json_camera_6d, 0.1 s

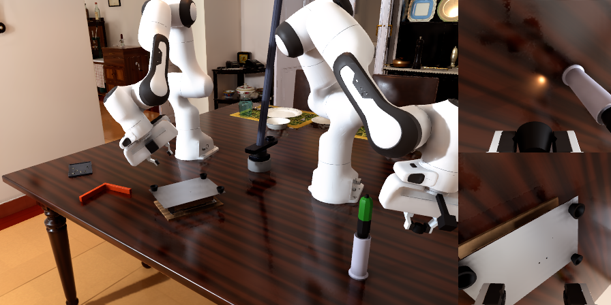R -238 16 1349, 56 75 35, 80 -60 2, 44. L 430 166 856, -15 92 37, -98 -17 4, 27. Camera 632, -2 -94 -35
{"right": {"position": [-0.238, 0.016, 1.349], "rotation": [-0.227, -0.267, 0.937, 0.799, -0.600, 0.022], "gripper": 0.044}, "left": {"position": [0.430, 0.166, 0.856], "rotation": [-0.100, 0.360, -0.928, -0.984, -0.174, 0.038], "gripper": 0.027}}

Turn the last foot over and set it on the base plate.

{"right": {"position": [-0.221, 0.003, 1.344], "rotation": [-0.140, -0.164, 0.976, 0.670, -0.742, -0.028], "gripper": 0.043}, "left": {"position": [0.393, 0.125, 0.847], "rotation": [-0.089, 0.381, -0.920, -0.972, -0.234, -0.003], "gripper": 0.024}}
